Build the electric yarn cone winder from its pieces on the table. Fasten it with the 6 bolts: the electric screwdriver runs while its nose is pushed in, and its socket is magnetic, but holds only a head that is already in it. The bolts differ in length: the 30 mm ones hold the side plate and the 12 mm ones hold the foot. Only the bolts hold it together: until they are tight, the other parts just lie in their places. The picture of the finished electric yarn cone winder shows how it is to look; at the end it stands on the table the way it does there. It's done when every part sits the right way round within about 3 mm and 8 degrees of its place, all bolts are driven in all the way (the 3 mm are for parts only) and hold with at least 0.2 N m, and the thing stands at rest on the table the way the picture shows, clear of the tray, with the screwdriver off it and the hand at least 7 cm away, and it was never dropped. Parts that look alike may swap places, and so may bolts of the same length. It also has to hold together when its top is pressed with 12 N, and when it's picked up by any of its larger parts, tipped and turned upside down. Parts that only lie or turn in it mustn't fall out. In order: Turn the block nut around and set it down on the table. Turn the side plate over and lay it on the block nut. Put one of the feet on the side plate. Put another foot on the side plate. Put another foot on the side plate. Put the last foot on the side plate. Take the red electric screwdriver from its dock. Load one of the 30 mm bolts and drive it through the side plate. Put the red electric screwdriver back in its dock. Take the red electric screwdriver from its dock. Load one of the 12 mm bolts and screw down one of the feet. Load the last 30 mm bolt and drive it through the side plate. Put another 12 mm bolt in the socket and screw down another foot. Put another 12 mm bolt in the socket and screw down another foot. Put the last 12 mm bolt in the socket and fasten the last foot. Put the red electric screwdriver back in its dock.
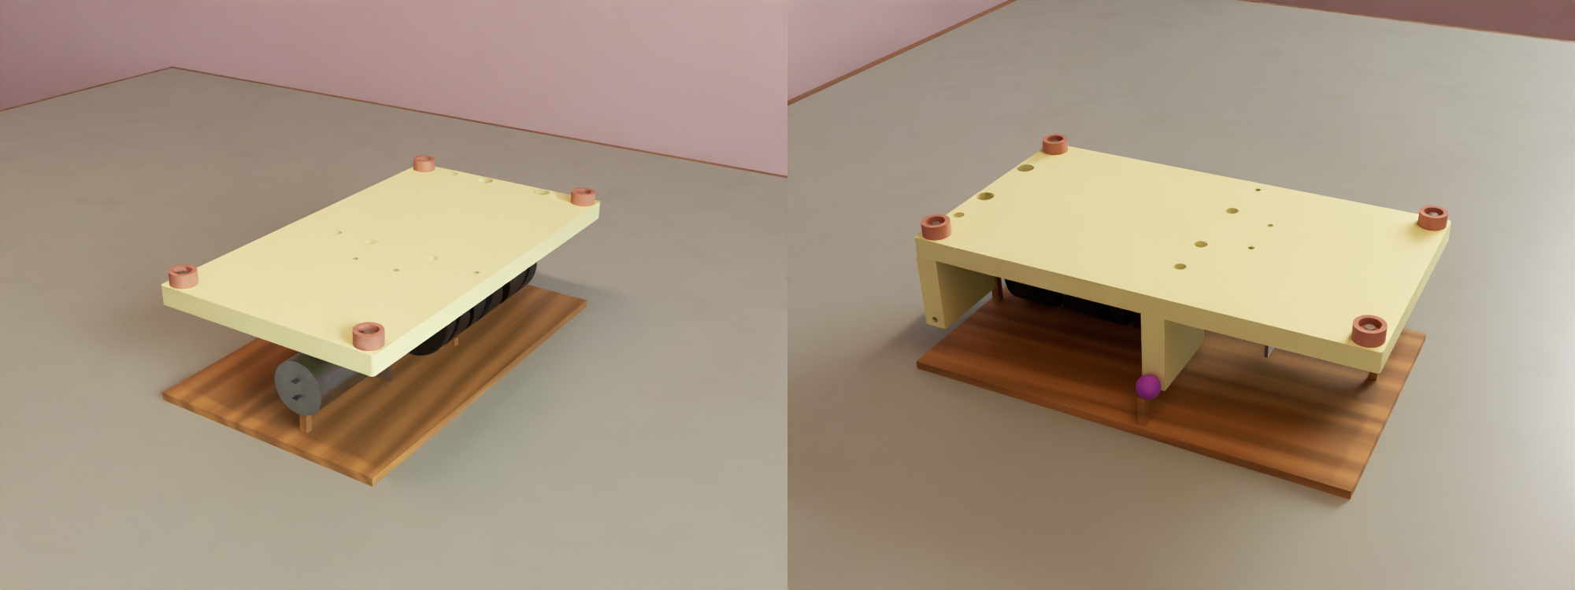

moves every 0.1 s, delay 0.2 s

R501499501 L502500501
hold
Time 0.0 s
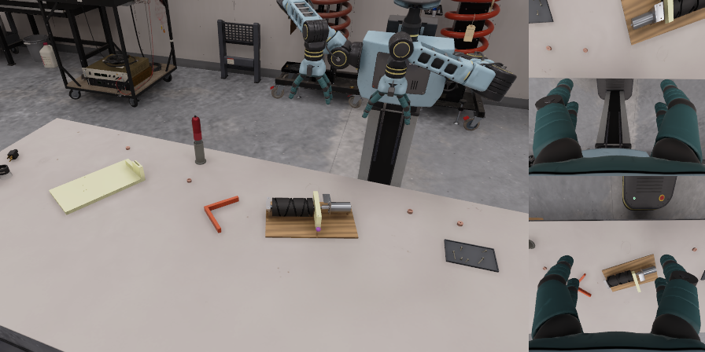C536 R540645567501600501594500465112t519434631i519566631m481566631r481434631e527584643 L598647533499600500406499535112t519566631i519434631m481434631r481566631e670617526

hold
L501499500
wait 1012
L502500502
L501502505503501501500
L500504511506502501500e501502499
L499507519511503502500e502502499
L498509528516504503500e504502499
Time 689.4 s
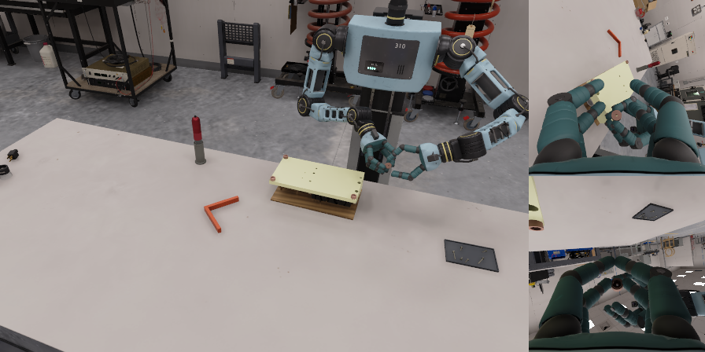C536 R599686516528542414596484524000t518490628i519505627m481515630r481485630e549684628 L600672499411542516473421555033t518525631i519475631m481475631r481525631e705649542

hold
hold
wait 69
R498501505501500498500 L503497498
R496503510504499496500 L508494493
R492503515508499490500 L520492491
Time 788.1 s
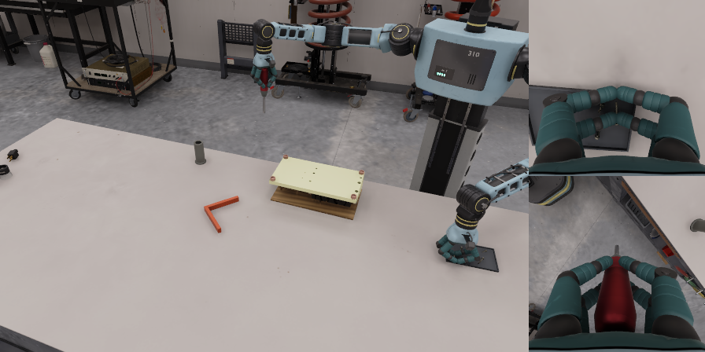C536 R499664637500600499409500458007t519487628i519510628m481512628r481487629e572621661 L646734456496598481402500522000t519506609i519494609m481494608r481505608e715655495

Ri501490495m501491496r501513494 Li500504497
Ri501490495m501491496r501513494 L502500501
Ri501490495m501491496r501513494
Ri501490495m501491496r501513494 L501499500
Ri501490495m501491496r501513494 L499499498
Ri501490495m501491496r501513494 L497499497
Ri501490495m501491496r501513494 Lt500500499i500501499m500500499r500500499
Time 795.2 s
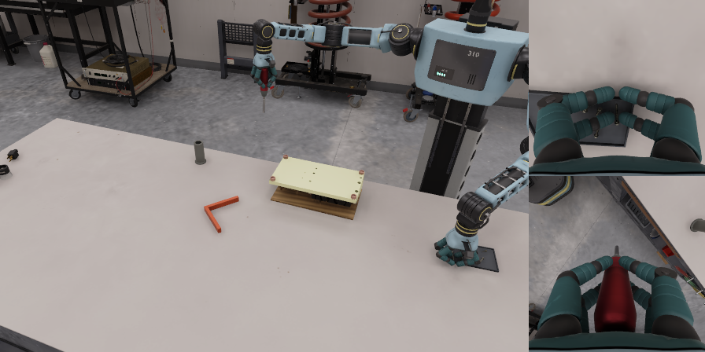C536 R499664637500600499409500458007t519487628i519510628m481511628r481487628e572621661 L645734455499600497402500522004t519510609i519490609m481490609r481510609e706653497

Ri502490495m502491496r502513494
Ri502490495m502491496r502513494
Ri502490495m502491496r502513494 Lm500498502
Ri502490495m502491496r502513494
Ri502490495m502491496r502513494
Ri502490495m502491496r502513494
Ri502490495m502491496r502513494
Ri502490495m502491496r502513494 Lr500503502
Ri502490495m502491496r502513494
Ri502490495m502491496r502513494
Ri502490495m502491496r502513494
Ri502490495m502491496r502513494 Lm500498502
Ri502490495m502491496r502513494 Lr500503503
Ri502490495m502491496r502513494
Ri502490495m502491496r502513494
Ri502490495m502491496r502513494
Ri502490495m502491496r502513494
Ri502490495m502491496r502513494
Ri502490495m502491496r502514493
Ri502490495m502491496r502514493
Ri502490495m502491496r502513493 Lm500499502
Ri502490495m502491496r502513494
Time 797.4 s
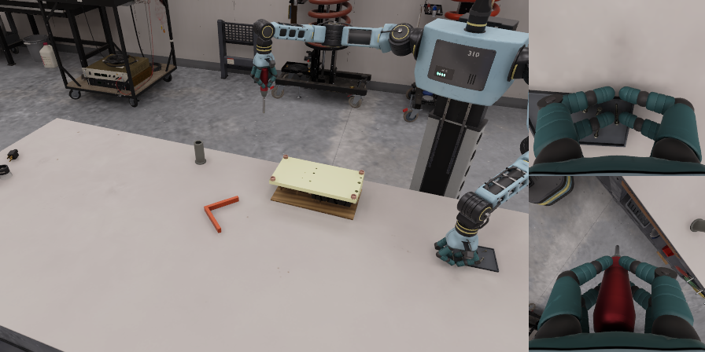C536 R499664637500600499409500458007t519487628i519510628m481511628r481487628e572621661 L645734455499600497402500522004t519510609i519490609m481490609r481510609e706653497

Ri502490495m502491496r502513494 L502499500
Ri502490495m502491496r502513494 L502497500
Ri502490495m502491496r502513494 L502496501
Ri502490495m502491496r502513494
Ri502490495m502491496r502513494 L502497503m500500499
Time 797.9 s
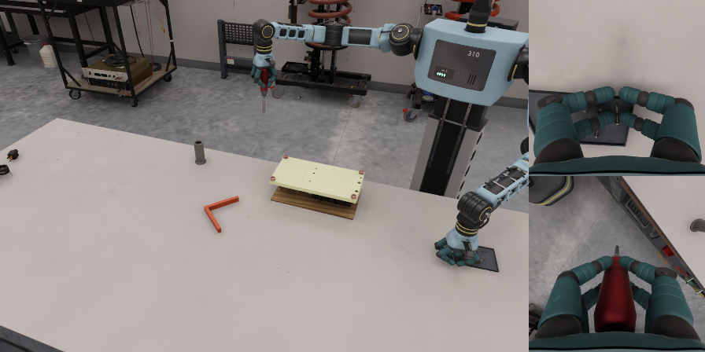C536 R499664637500600499409500458007t519487628i519510628m481511628r481487628e572621661 L645734455499600497402500522004t519510609i519490609m481489610r481511610e707653496

Ri502490495m502491496r502513494 L502499503r500499499
Ri502490495m502491496r502513494 Lm500501498r500498498
Ri502490495m502491496r502513494 L501502501
Ri502490495m502491496r502513494 L501504501r500498498
Ri502490495m502491496r502513494 L501505501
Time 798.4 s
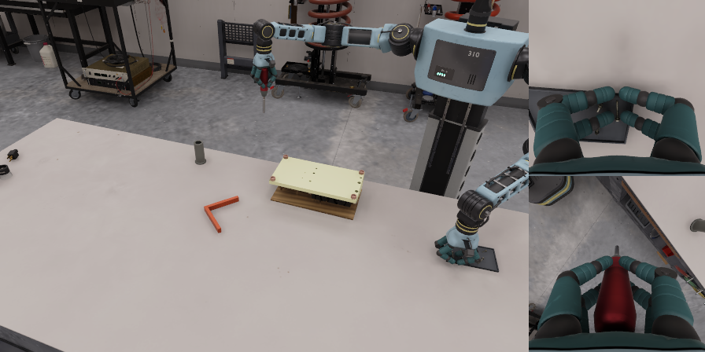C536 R499664637500600499409500458007t519487628i519510628m481511628r481487628e572621661 L645733456499600496402500522004t519510609i519490609m481489609r481512611e708654496

Ri502490495m502491496r502513494
Ri502490495m502491496r502513494 L502502500
Ri502490495m502491496r502513494
Ri502490495m502491496r502513494 Lr500501501
Ri502490495m502491496r502513494 Lm500499501
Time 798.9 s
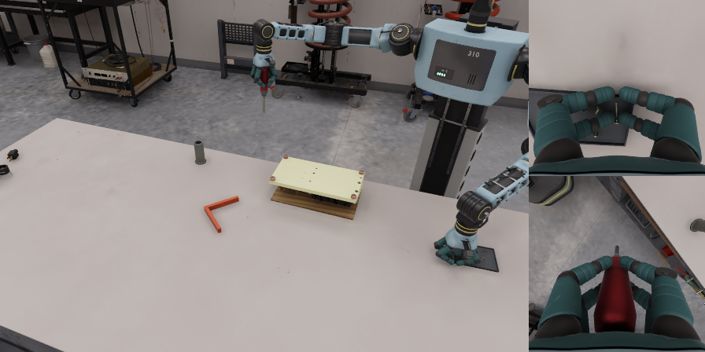C536 R499664637500600499409500458007t519487628i519510628m481511628r481487628e572621661 L645734456499600497403500522004t519510609i519490609m481490608r481510608e707654497

Ri502490495m502491496r502513494
Ri502490495m502491496r502513494 Lm500499502r500501502
Ri502490495m502491496r502513494
Ri502490495m502491496r502513494
Ri502490495m502491496r502513494 Lr500502502
Ri502490495m502491496r502513494
Ri502490495m502491496r502513494 Lr500502502
Ri502490495m502491496r502513494 Lm500498502
Ri502490495m502491496r502513494
Ri502490495m502491496r502513494
Ri502490495m502491496r502513494
Ri502490495m502491496r502513494 Lm500498503r500502503
Ri502490495m502491496r502513494 Lr500503503
Ri502490495m502491496r502513494
Ri502490495m502491496r502513494 Lm500497503
Ri502490495m502491496r502513494
Ri502490495m502491496r502513494
Ri502490495m502491496r502513494
Ri502490495m502491496r502513494
Ri502490495m502491496r502513494
Ri502490495m502491496r502513494 Lm500496503
Ri502490495m502491496r502513494
Ri502490495m502491496r502513494 Lr500504503
Ri502490495m502491496r502513494
Ri502490495m502491496r502513494
Ri502490495m502491496r502513494
Ri502490495m502491496r502513494
Ri502490495m502491496r502513494
Ri502490495m502491496r502513494
Ri502490495m502491496r502513494 Lm500496502
Ri502490495m502491496r502513494
Ri502490495m502491496r502513494
Ri502490495m502491496r502513494
Ri502490495m502491496r502513494
Ri502490495m502491496r502513494
Ri502490495m502491496r502513494
Ri502490495m502491496r502513494 Lr500504503
Ri502490495m502491496r502513494 Lm500498503
Ri502490495m502491496r502513494
Ri502490495m502491496r502513494
Ri502490495m502491496r502513494
Ri502490495m502491496r502513494
Ri502490495m502491496r502513494
Ri502490495m502491496r502513494
Rt499504499i502490495m502491496r502513494 Lm500498502
Ri502490495m502491496r502513494
Ri502490495m502491496r502513494
Ri502490495m502491496r502513494
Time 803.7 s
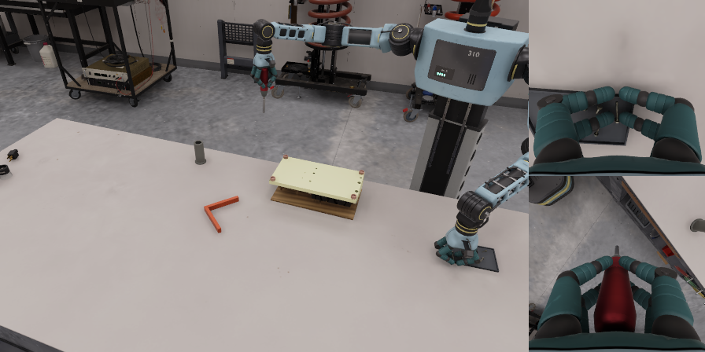C536 R499664637500600499409500458007t519487629i519510628m481511628r481487628e572621661 L645734456499600497403500522004t519510609i519490609m481489609r481511609e707654497

Rt499505498i502490495m502491496r502513494
Ri502490495m502491496r502513494 Lr500503503
Ri502490495m502491496r502513494 Lm500499502
Ri502490495m502491496r502513494
Ri502490495m502491496r502513494
Ri502490495m502491496r502513494
Ri502490495m502490496r502513494
Ri502490495m502490496r502513494
Ri502490495m502491496r502513494
Ri502490495m502490496r502513494
Ri502490495m502490496r502513494
Ri502490495m502490496r502513494
Ri502490495m502490496r502513494 Lr500502502
Ri502490495m502490496r502513494
Ri502490495m502490496r502513494
Ri502490495m502490496r502513494
Ri502490495m502490496r502513494
Ri502490495m502490496r502513494
Ri502490495m502490496r502513494 Lm500500501
Ri502490495m502490496r502513494
Ri502490495m502490496r502513494
Ri502490495m502490496r502513494
Rt500505498i502490495m502490496r502513494
Ri502490495m502490496r502513494
Ri502490495m502490496r502513494
Ri502490495m502490496r502513494
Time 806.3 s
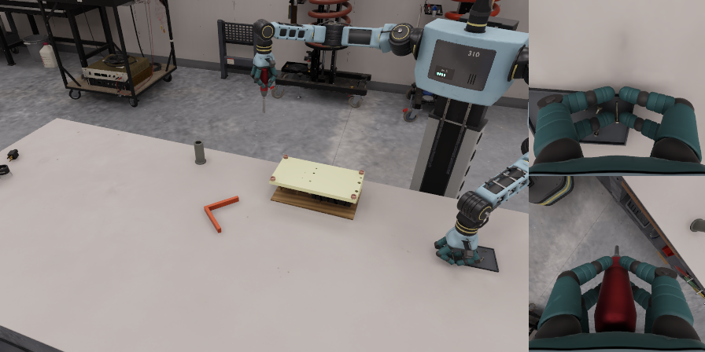C536 R499664637500600499409500458007t519487628i519511628m481512628r481487628e572621661 L645734456499600497403500522004t519510609i519490609m481490609r481511609e707654497

Ri502490495m502490496r502513494
Ri502490495m502490496r502513494
Ri502490495m502490496r502513494 Lr500501502
Ri502490495m502490496r502513494
Ri502490495m502490496r502513494
Ri502490495m502490496r502513494 Lm500499501
Ri502490495m502490496r502513494
Ri502490495m502490495r502513494
Ri502490495m502490495r502513494
Ri502490495m502490495r502513494 Lr500502502
Ri502490495m502491496r502513494
Ri502490495m502491496r502513494
Ri502490495m502491496r502513494
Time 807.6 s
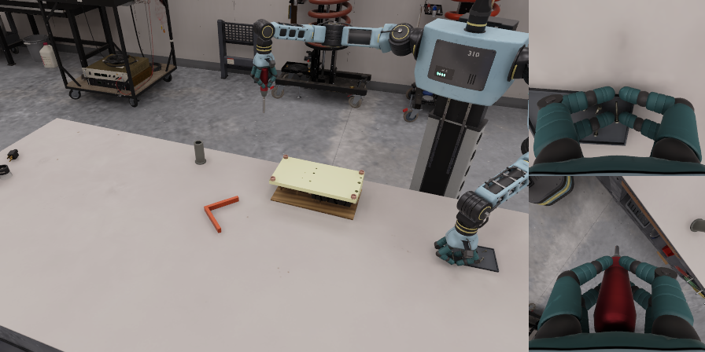C536 R499664637500600499409500458007t519487628i519511628m481512628r481487628e572621661 L645734456499600497403500522004t519510609i519490609m481490609r481510609e707654497

Ri502490495m502491496r502513494
Ri502490495m502491496r502513494
Ri502490495m502491496r502513494
Ri502490495m502490496r502513494
Ri502490495m502490496r502513494
Ri502490495m502491496r502513494
Ri502490495m502490496r502513494
Ri502490495m502490496r502513494
Ri502490495m502490496r502513494
Ri502490495m502490496r502513494
Ri502490495m502490496r502513494
Ri502490495m502490496r502513494
Ri502490495m502490495r502513494
Ri502490495m502490495r502513494
Ri502490495m502490495r502513494 Lm500500501
Ri502490495m502491496r502513494
Ri502490495m502491496r502513494 Lr500503502
Ri502490495m502491496r502513494
Ri502490495m502491496r502513494
Ri502490495m502490496r502513494 Lm500499501
Ri502490495m502490496r502513494 Lr500502502
Ri502490495m502490496r502513494
Ri502490495m502490496r502513494
Ri502490495m502490496r502513494
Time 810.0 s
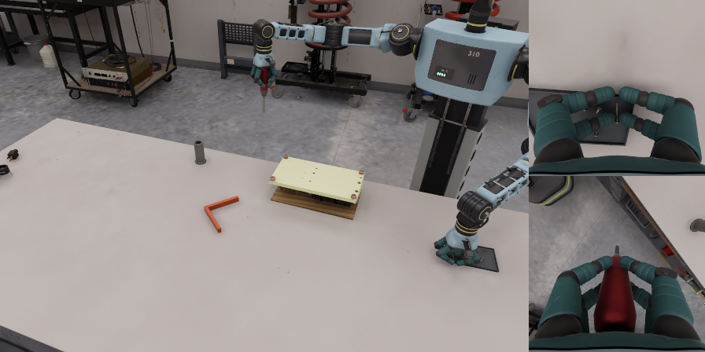C536 R499664637500600499409500458007t519487628i519511628m481512628r481487628e572621661 L645734456499600497403500522004t519510609i519490609m481490609r481510609e707654497

Ri502490495m502490496r502513494
Ri502490495m502490496r502513494
Ri502490495m502490495r502513494
Ri502490495m502490495r502513494
Ri502490495m502490495r502513494 Lm500498501
Ri502490495m502491496r502513494
Ri502490495m502491496r502513494
Ri502490495m502491496r502513494
Ri502490495m502490496r502513494 L502502500
Ri502490495m502490496r502513494 Lr500502503
Ri502490495m502490496r502513494
Ri502490495m502490496r502513494 Lm500499502
Ri502490496m502490496r502513495
Ri502490496m502490496r502513495
Ri502490495m502490496r502513494 Lt500495500i500505500m500504501r500496502
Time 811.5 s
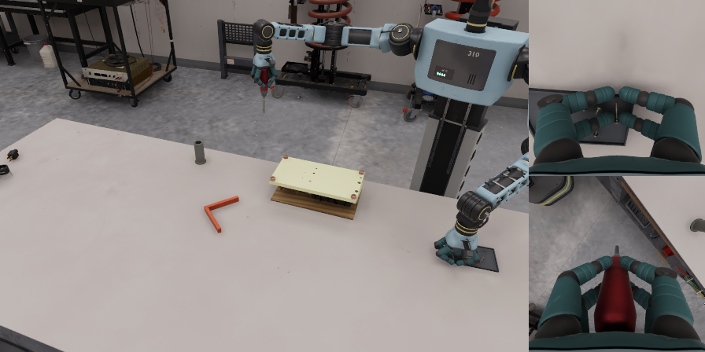C536 R499664637500600499409500458007t519487628i519511628m481512628r481487629e572621661 L645734456499600497403500522004t519510609i519490609m481490609r481510609e707654497

Ri502490495m502490496r502513494 L502503500m500505500r500495500
Ri502490495m502490496r502513494 L501504500m500505500
Ri502490495m502490495r502513494 Lt500499499i500502499m500502499r500498499
Ri502490495m502490495r502513494 L501504500t500498498i500504497m500503498r500497498
Ri502490495m502490495r502513494
Ri502490495m502490496r502513494
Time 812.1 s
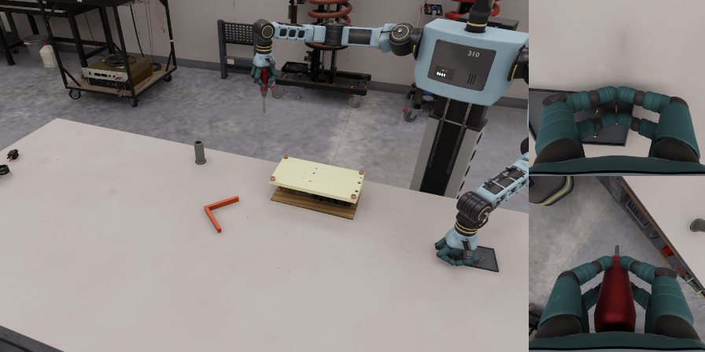C536 R499664637500600499409500458007t519487628i519511628m481511628r481487629e572621661 L645735456499600497402500522000t519506609i519493609m481494608r481506608e706654497

Ri502490495m502490496r502513494
Ri502490495m502490496r502513494 L502501500
Ri502490496m502490496r502513494
Ri502490496m502490496r502513494 L502500500
Ri502490495m502490495r502513494
Ri502490495m502490495r502513494 L502499500
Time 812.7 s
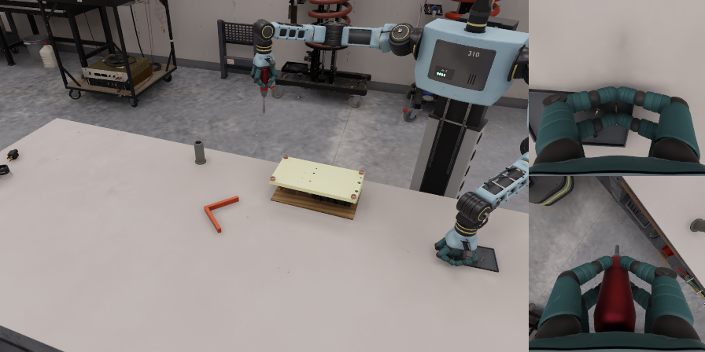C536 R499664637500600499409500458007t519487628i519511628m481511628r481487629e572621661 L645735456499600497403500522000t519506609i519494609m481494607r481505607e706654497

Ri502490495m502490495r502513494
Ri502490495m502490496r502513494
Ri502490495m502490496r502513494 Li500504497
Ri502490495m502490496r502513494 Lt500497498m500503498
Ri502490495m502490495r502513494 Li500505496r500497498
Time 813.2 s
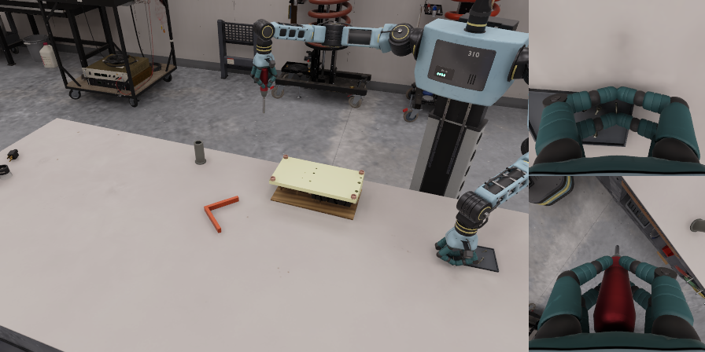C536 R499664637500600499409500458007t519487628i519510628m481511628r481487629e572621661 L645735456499600497403500522000t519506609i519494609m481495607r481505607e707654497

Ri502490495m502490495r502513494 L501499501m500504498r500496498
Ri502490495m502490495r502513494 Lt500497497i500506495m500504497r500496497
Ri502490495m502490496r502513494 L502498501t500496497m500505496r500495497
Ri502490495m502491496r502513494 Lt500497498i500505497m500503498r500497498
Ri502490495m502491496r502513494 Lt500499499i500503498m500501499r500499499
Ri502490496m502490496r502513494 L501498500
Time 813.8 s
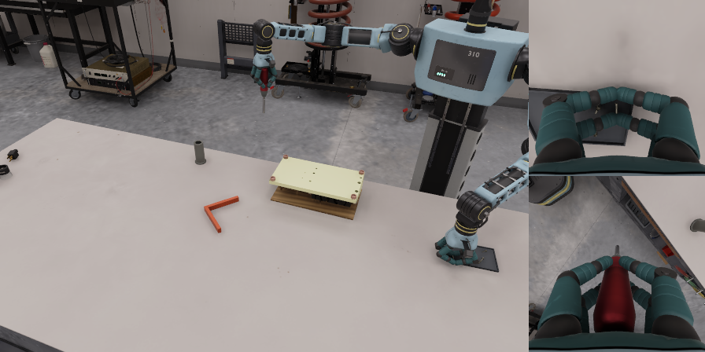C536 R499664637500600499409500458007t519487628i519510628m481511628r481487629e572621661 L645734456499600497402500522000t519505608i519494608m481495607r481504607e707654496

Ri502490496m502490496r502513494 L501497500
Ri502490496m502490496r502513494 L501496500t500498499i500503498
Ri502490495m502490496r502513494 L502496500
Ri502490495m502490495r502513494 L502496500
Ri502490495m502490495r502513494
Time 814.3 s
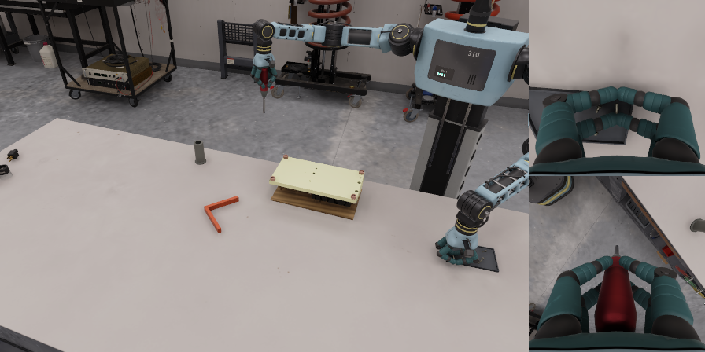C536 R499664637500600499409500458007t519487628i519511628m481512628r481487629e572621661 L645734456499600496402500522000t519506608i519494608m481495607r481504607e708654496

Ri502490495m502490495r502513494
Ri502490495m502490496r502513494
Ri502490495m502490496r502513494
Ri502490495m502490496r502513494
Ri502490495m502490495r502513493
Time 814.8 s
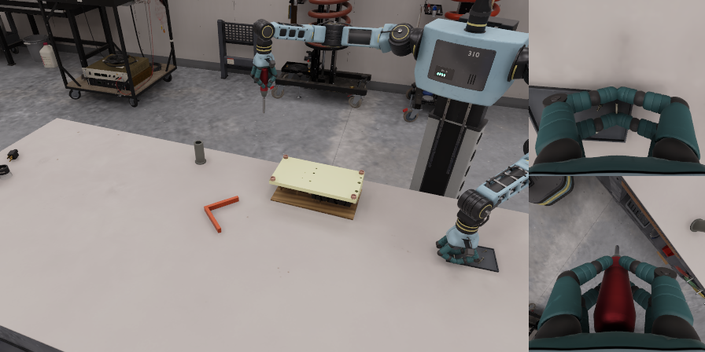C536 R499664637500600499409500458007t519487628i519510628m481511628r481487629e572621661 L645733456499600496402500522000t519506608i519494608m481495607r481504607e708653496

Ri502490495m502490495r502513493
Ri502490495m502490495r502513493
Ri502490495m502490496r502513494
Ri502490495m502491496r502513494
Ri502490495m502491496r502513494
R506499498499500499500i502490495m502490496r502513494 L501497501500501500500
